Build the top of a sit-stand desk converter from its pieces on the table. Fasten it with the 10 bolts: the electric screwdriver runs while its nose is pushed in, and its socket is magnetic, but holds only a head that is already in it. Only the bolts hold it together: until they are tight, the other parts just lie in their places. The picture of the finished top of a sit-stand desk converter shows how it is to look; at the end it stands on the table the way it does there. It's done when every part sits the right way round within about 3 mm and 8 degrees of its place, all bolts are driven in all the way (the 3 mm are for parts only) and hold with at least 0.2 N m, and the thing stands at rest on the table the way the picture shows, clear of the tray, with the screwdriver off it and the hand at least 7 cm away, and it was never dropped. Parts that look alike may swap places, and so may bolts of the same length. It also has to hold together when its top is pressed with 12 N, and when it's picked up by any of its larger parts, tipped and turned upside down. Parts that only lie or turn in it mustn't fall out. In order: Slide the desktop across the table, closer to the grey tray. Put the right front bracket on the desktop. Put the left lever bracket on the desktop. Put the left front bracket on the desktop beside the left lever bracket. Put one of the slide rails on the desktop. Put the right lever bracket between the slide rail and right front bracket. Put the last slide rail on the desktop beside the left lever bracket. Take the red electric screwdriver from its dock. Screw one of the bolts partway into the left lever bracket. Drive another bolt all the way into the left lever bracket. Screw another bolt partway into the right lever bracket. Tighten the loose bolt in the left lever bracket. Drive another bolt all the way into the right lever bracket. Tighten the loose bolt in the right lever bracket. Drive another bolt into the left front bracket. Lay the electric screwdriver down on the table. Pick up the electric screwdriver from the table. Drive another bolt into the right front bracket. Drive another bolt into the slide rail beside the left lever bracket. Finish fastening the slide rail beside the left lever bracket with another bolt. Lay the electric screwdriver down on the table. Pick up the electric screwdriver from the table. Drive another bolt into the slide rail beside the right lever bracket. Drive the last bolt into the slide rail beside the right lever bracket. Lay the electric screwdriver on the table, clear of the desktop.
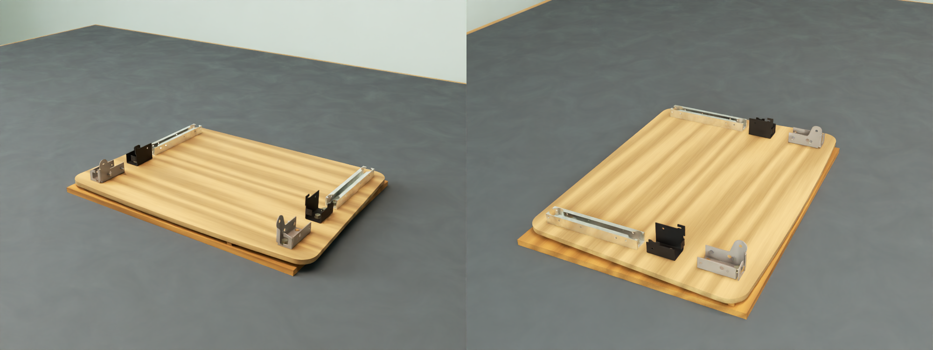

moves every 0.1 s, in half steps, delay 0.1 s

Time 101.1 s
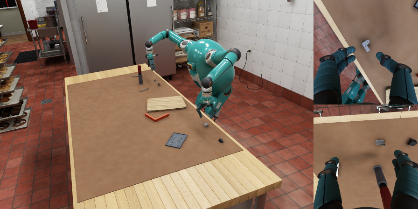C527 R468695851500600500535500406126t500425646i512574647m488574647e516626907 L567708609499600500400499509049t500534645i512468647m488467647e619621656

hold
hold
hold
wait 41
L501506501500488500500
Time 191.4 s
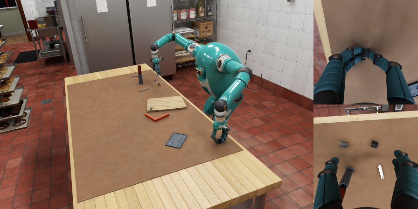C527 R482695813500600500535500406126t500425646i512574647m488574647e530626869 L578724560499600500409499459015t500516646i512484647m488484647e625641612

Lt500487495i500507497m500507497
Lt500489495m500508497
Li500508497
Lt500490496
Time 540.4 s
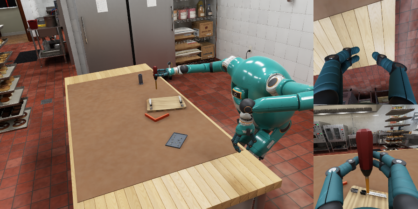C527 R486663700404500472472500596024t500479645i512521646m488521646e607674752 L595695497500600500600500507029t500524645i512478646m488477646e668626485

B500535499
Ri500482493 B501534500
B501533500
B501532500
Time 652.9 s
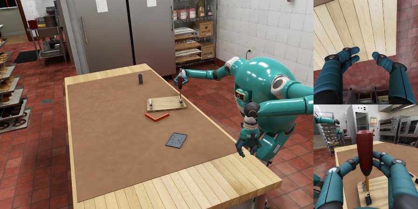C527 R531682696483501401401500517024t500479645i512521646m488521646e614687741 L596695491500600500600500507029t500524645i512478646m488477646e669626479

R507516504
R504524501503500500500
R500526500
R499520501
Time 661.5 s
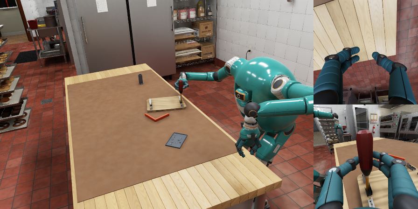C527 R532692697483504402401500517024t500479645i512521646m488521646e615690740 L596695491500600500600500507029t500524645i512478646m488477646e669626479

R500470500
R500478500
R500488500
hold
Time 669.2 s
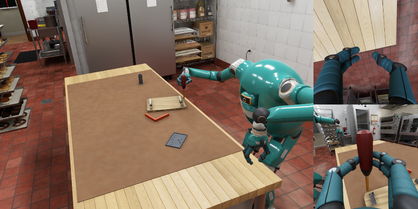C527 R538676680483504402401500517024t500479645i512521646m488521646e620687724 L602695474500600500600500507029t500524645i512478646m488477646e675626462

B500529500
B500525500
B500518500
B500511500
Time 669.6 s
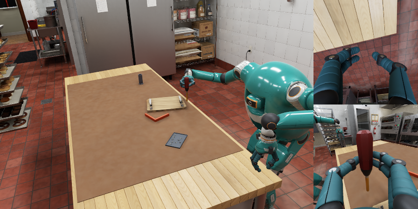C527 R542676669483504402401500517024t500479645i512521646m488521646e624687714 L606695463500600500600500507029t500524645i512478646m488477646e679626451

hold
hold
hold
hold
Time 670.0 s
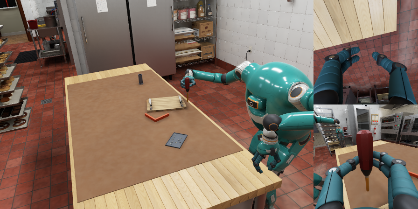C527 R542677669483504402401500517024t500479645i512521646m488521646e624687713 L606695463500600500600500507029t500524645i512478646m488477646e679626451

hold
hold
hold
hold
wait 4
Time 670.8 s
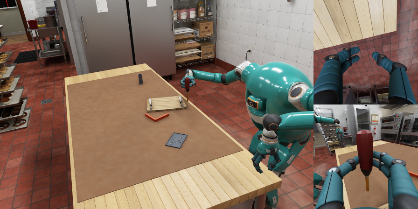C527 R542676669483504402401500517024t500479645i512521646m488521646e625687713 L606695463500600500600500507029t500524645i512478646m488477646e679626451

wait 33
R508500486503496500500
R518500470507488499500
R528498452513482499500
R536498435517476500500
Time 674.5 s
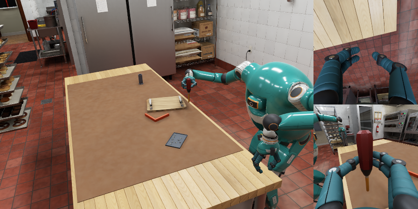C527 R546677663491509401400500509024t500479645i512521646m488521646e624685714 L606695463500600500600500507029t500524645i512478646m488477646e679626451

R541500428517472500500
R542500429517470500500
R542502432518470501500
R541504436520470503500e470472507
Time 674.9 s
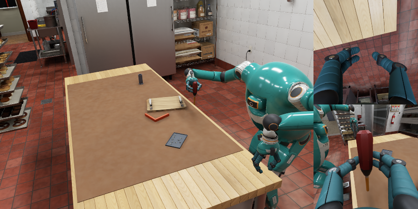C527 R555677647513523403401500487024t500479645i512521646m488521646e620682715 L606695463500600500600500507029t500524645i512478646m488477646e679626451

R539504440518470504500
R537504443517470506500
R535504448518470507500
R532506450518470507500
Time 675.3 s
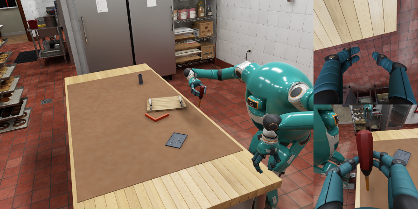C527 R564679635533537413406499465024t500479645i512521646m488521646e611676715 L606695463500600500600500507029t500524645i512478646m488477646e679626451

R529506453518470507500
R524506456517470508500
R520508457517468511500
R518510459516468513500
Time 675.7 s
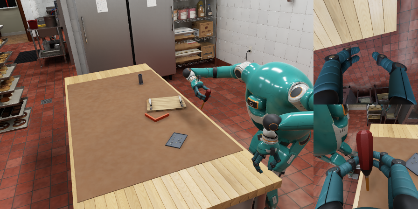C527 R570681625549551429418500443024t500479645i512521646m488521646e599670712 L606695463500600500600500507029t500524645i512478646m488477646e679626451

R513510462516468513500
R508510463517468514500
R503512463516466515500
R496514462514466517500
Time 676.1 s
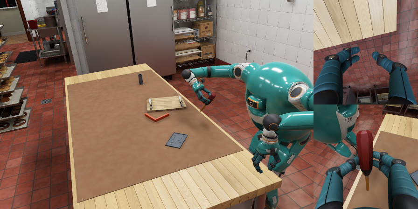C527 R573685617558564450435500424024t500479645i512521646m488521646e583666703 L606695463500600500600500507029t500524645i512478646m488477646e679626451

R488514460511466520500
R484514459511466520500
R477516455510464521500e435494424
R469518452510462524500e437476424
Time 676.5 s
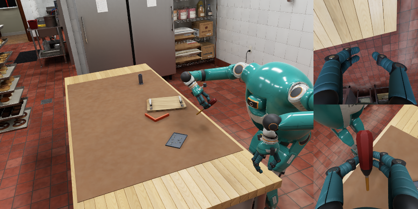C527 R569689608559576472457500410024t500479645i512521646m488521646e569667688 L606695463500600500600500507029t500524645i512478646m488477646e679626451

R462520448509462525500e440468421
R456522442506460525500e446466415
R449524435504458527500e450460411
R442524428503458528500e456450405
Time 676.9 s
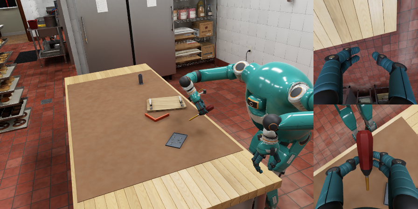C527 R559694596548587493487499401024t500479645i512521646m488521646e556660669 L606695463500600500600500507029t500524645i512478646m488477646e679626451

R439528423502460527500e464450405
R439526423499462527500
R445534428496466524500e485492418
R453546437494472520500
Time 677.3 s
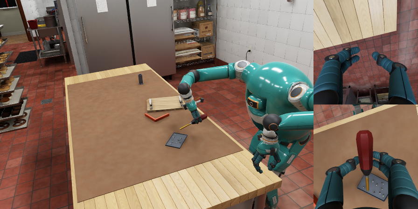C527 R546702580531595505516500401024t500479645i512521646m488521646e550653648 L606695463500600500600500507029t500524645i512478646m488477646e679626451

R469554458496482513500
R487556482
R499548496
R500532500
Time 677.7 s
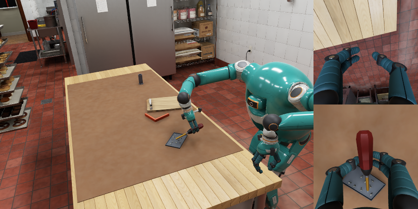C527 R541713575526596506525500403024t500479645i512521646m488521646e551658642 L606695463500600500600500507029t500524645i512478646m488477646e679626451

R501516499499500501500
hold
R500500500
hold
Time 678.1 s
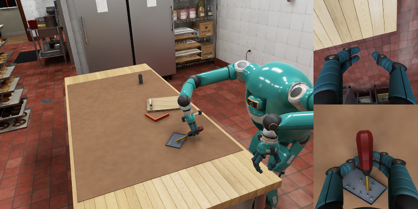C527 R542716575525597506525500403024t500479645i512521646m488521646e551659642 L606695463500600500600500507029t500524645i512478646m488477646e679626451

hold
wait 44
R499498499
R494498497500502500500
R489500494
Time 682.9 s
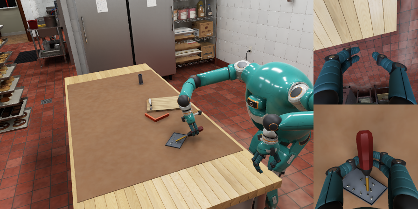C527 R541716575525597506524500403024t500479645i512521646m488521646e551659642 L606695463500600500600500507029t500524645i512478646m488477646e679626451

R483500492501502501500
R479500493501502501500
R477498494
R479498496
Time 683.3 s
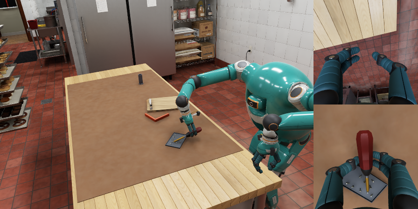C527 R537716573525597506523500403024t500479645i512521646m488521646e551659639 L606695463500600500600500507029t500524645i512478646m488477646e679626451

R479498496
R477500494
R477498494
R479498499500496500500
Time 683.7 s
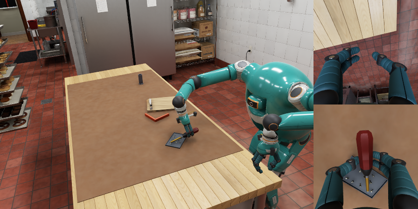C527 R532716572525597506523500403024t500479645i512521646m488521646e551658635 L606695463500600500600500507029t500524645i512478646m488477646e679626451

R483498509500488500500
R489500517499482501500
R490498521499478501500
R490498521500478500500
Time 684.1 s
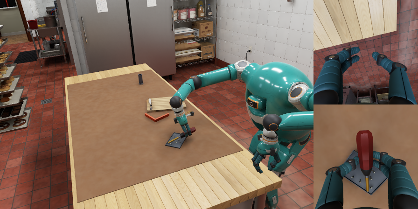C527 R529716574524597508533500405024t500479645i512521646m488521646e551658636 L606695463500600500600500507029t500524645i512478646m488477646e679626451

R489498520500478500500
R489500520500478500500
R487500518500478500500
R489498514501482501500
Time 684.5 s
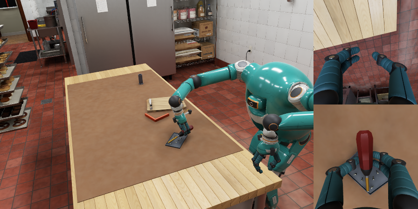C527 R527716579522597512548500412024t500479645i512521646m488521646e551657637 L606695463500600500600500507029t500524645i512478646m488477646e679626451

R490496504501488501500
R492498497500492500500
R497498494
R500498494
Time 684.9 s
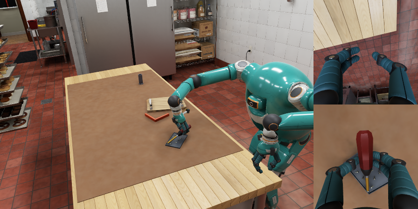C527 R524716580521597514556500417024t500479645i512521646m488521646e551656636 L606695463500600500600500507029t500524645i512478646m488477646e679626451

hold
hold
hold
hold
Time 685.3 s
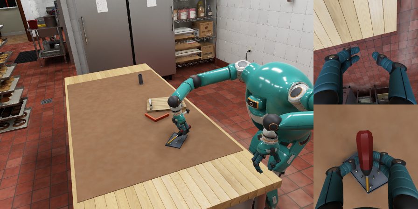C527 R524716579521597514555500417024t500479645i512521646m488521646e551656635 L606695463500600500600500507029t500524645i512478646m488477646e679626451

hold
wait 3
R500500497
R499500496
hold
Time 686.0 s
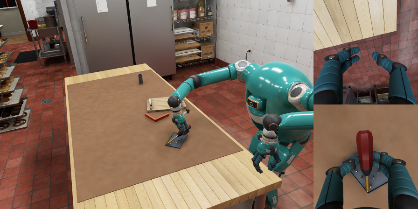C527 R524716579521597514555500417024t500479645i512521646m488521646e551657635 L606695463500600500600500507029t500524645i512478646m488477646e679626451

R497498497
hold
R497498497
hold
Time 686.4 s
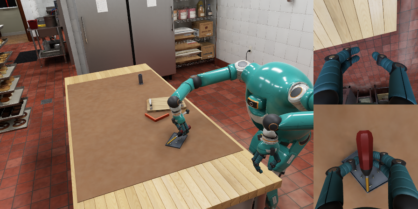C527 R524716578521597514555500417024t500479645i512521646m488521646e551656634 L606695463500600500600500507029t500524645i512478646m488477646e679626451

R499498499
R496500499
hold
R496498499
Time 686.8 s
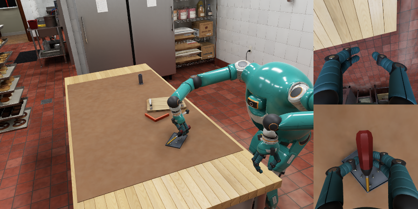C527 R524716578521597514556500417024t500479645i512521646m488521646e551656633 L606695463500600500600500507029t500524645i512478646m488477646e679626451

R500498500
hold
hold
hold
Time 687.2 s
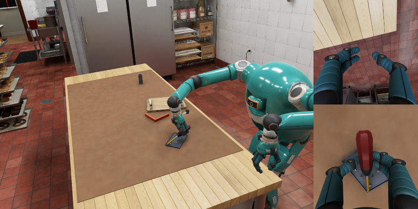C527 R524716578521597514556500417024t500479645i512521646m488521646e551656634 L606695463500600500600500507029t500524645i512478646m488477646e679626451

hold
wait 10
R496498504500496500500
R487498513501488499500
R480498520501480499500
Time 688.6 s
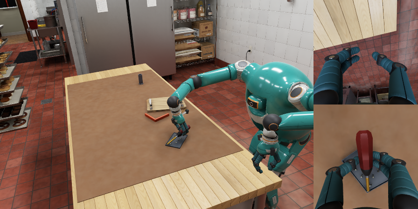C527 R523716579521597515559500419024t500479645i512520646m488521646e551656634 L606695463500600500600500507029t500524645i512478646m488477646e679626451

R479498521500478500500t500521491
R483498517500482500500m500481493
R494500511500490500500
R506496508497498497500
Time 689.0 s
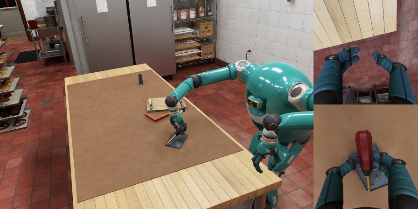C527 R520716583519597518570500428024t500479645i512520646m488521646e550656635 L606695463500600500600500507029t500524645i512478646m488477646e679626451

R509488511490506490500
R511482517483508483500
R516482521480510480500
R514488520483508483500
